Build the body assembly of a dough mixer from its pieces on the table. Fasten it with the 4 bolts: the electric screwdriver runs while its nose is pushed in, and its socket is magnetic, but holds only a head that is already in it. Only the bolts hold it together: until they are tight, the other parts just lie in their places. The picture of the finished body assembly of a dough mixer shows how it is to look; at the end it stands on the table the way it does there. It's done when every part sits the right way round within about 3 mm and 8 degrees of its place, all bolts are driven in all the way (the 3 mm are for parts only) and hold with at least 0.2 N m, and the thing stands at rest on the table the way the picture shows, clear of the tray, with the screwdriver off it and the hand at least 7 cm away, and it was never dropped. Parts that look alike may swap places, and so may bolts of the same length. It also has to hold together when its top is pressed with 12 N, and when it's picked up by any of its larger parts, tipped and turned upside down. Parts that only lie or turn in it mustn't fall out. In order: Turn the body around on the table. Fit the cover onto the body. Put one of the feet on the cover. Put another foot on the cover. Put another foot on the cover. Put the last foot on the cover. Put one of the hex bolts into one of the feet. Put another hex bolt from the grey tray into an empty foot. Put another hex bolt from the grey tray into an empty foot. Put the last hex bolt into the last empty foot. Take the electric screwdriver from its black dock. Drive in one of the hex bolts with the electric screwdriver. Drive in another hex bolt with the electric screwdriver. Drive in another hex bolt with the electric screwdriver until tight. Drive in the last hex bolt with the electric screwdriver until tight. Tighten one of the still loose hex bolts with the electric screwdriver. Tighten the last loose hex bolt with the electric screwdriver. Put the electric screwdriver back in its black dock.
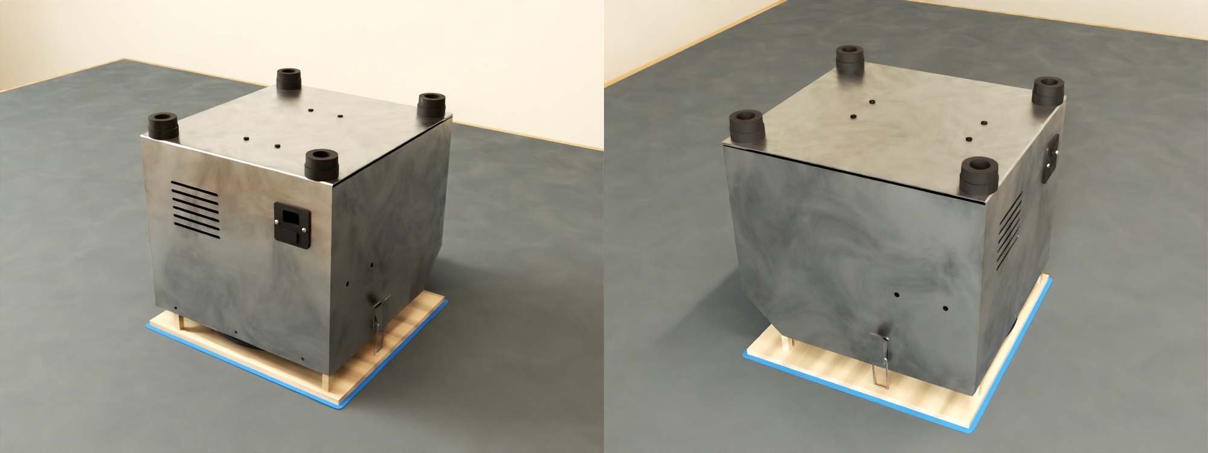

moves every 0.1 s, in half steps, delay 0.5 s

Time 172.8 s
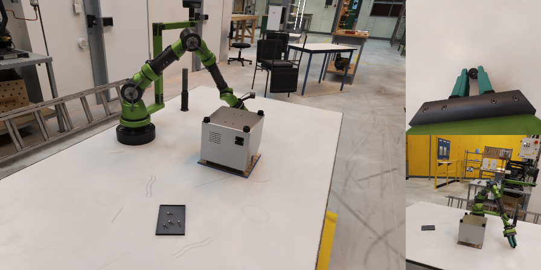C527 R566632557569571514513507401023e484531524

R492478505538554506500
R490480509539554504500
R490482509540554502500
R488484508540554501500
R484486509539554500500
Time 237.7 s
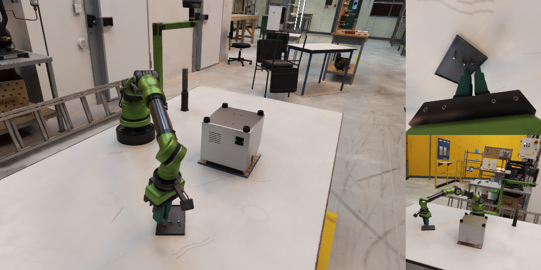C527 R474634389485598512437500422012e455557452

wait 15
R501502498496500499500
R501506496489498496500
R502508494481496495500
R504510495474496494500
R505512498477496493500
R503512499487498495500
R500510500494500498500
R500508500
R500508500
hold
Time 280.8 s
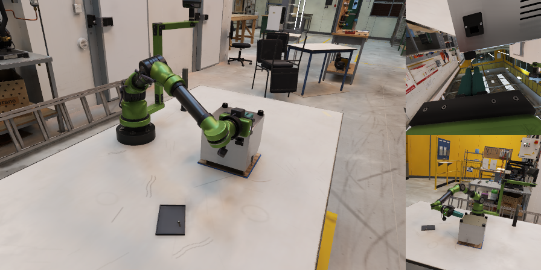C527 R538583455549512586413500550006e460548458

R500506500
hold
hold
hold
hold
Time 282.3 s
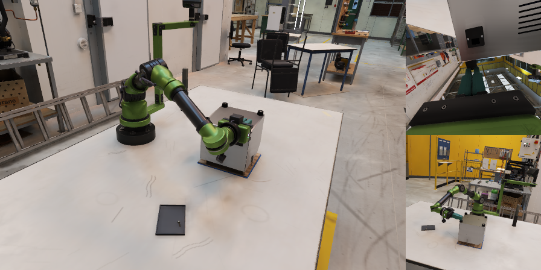C527 R538587454549512586413500550006e461550458

hold
hold
hold
hold
R500496500
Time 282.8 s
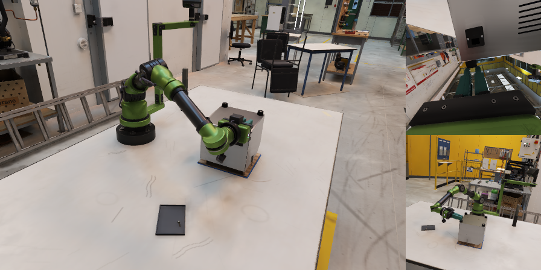C527 R538587454549512586413500550012e461550458

R499490497
R495480490
R490470481
R487470478
R488476480
R492486488
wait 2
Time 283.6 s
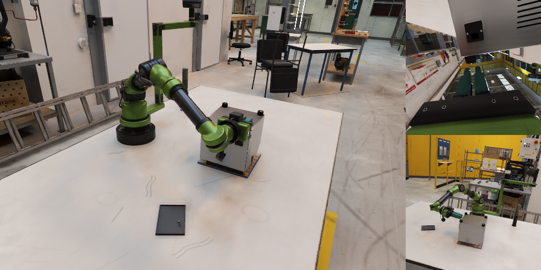C527 R537584453549512586413500550012e460549457

hold
hold
hold
hold
hold
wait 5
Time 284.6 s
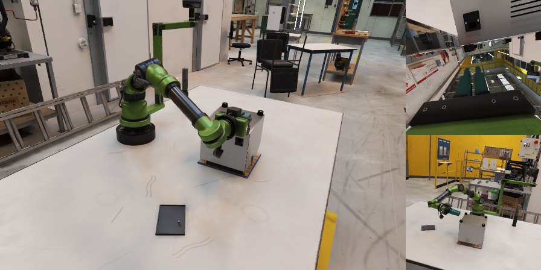C527 R535580449549512586413500550012e458550456

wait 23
R496502494496500500500
R486506486489498502500
R467518474474498507500
R450534463460498510500
R438548455450494513500
R434560449442490516500
R433564446440488517500
R432566444440486516500
R433568440442482516500e511476526
R436568439443478514503
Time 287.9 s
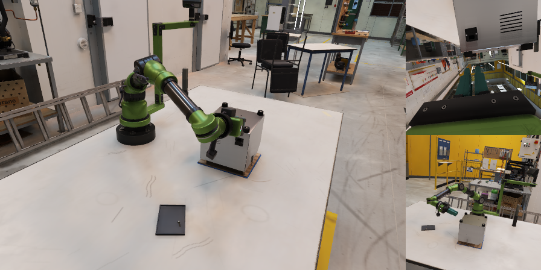C527 R528584444547530583412505548012e457547457

R440566434446474513500
R441564430448472512500
R443564426453470510500
R446562423459468506496
R453560422465466502500
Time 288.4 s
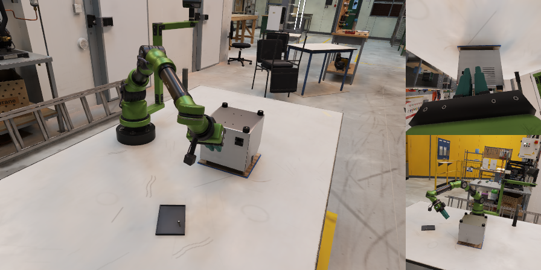C527 R510601429531575559406514532012e459540464

R459560422470466499500
R467556429477470498500
R478552440482472495500
R486542458487478495500e488526476
R494528476491488495500
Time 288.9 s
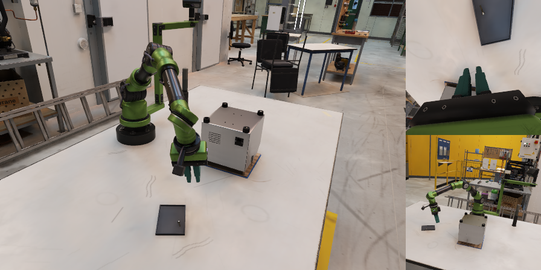C527 R493620408511597523401512496014e463541465

R498516489497494497500
hold
hold
hold
R502500501
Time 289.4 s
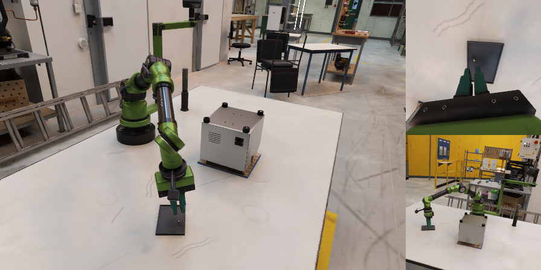C527 R486632394509599509405512471011e462548459

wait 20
R500504500
R500510500500498500500
R500514500500496500500
R500514500
R500510500
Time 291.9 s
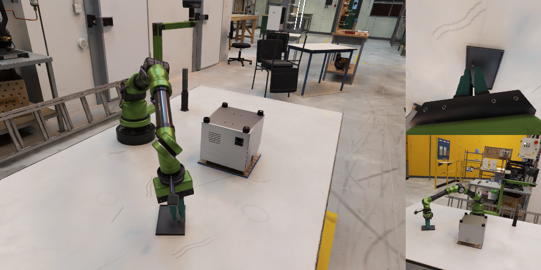C527 R486634392511599508406513468011e461549458

R499508502
R500508500
hold
hold
R500504500498500499489
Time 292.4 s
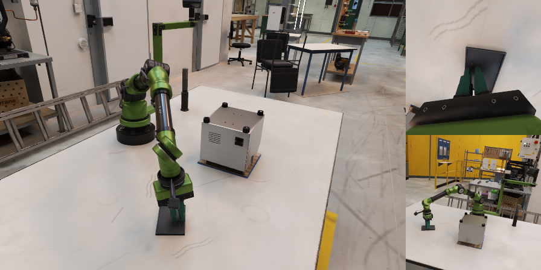C527 R486637392510599508407513466011e462551458

hold
hold
hold
hold
hold
hold
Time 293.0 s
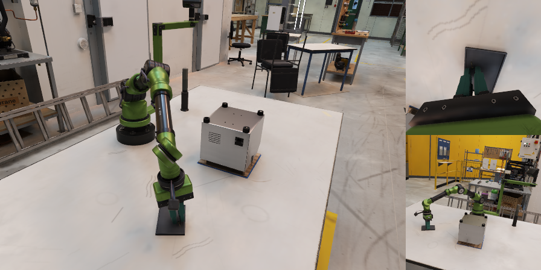C527 R486637392511599507407513466011e462550458

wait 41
R499498502
R499488504502500501500
R501468515503502499500
R501452530506506496500
R503440555509510493500
R505434575513512490500
R506432584515516489500
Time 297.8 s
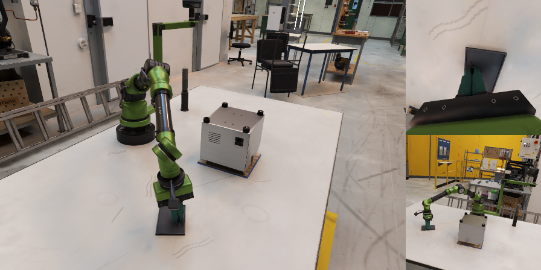C527 R486637392511599507407513466006e462550458

R507436588520520486500
R509436589525524486500
R512434590528526483500
R514434591532526483500
R514434591537528482500
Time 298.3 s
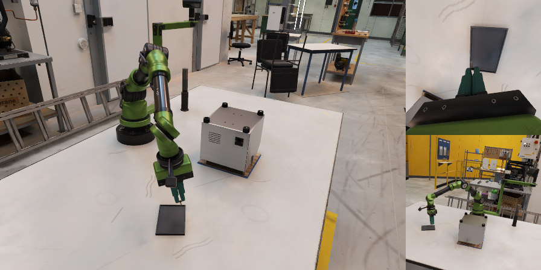C527 R486624403516598512406519473006e460537466

R516432592543532482500
R519430591548532482500
R521430590552532482500
R523432586556530483500
R526434583560528484500
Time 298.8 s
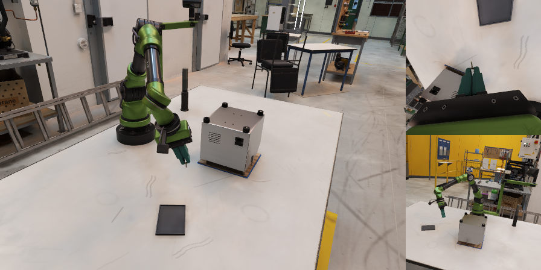C527 R490605430536588529407537504006e449520482

R529436575561526485500
R532450566563522486500
R536470557563518488500
R531496542559512491500
R525516525552510492500
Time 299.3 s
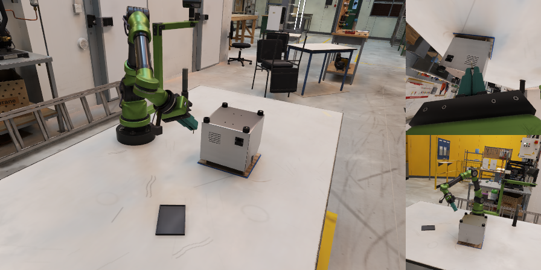C527 R495587453561562550421539548006e441513491

R513522509537506493500
R506516502523504496500
R500508500
hold
hold
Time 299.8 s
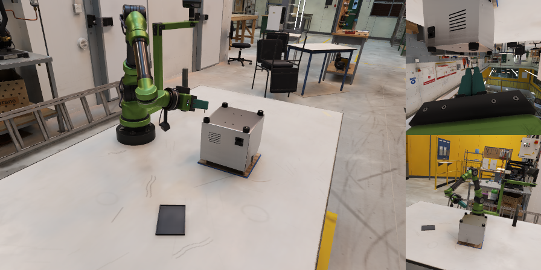C527 R503579468574527561434514574006e440514489

hold
hold
hold
hold
hold
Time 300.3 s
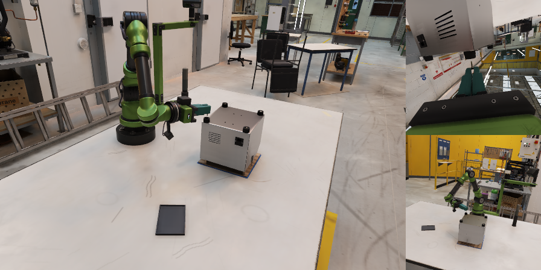C527 R505582469577512562437501578006e442517482

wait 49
R500502500
R500508500
R500512500
R500516500
R500516500
R500512500
R500508500
R500506500
R500504500
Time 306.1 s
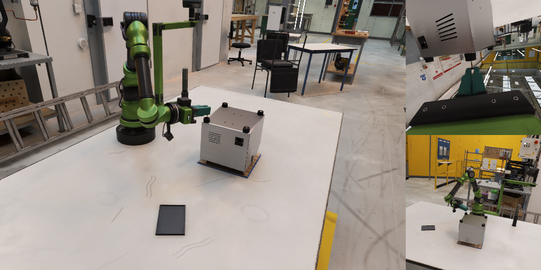C527 R505584469577512562437501578006e443518481

hold
hold
hold
hold
hold
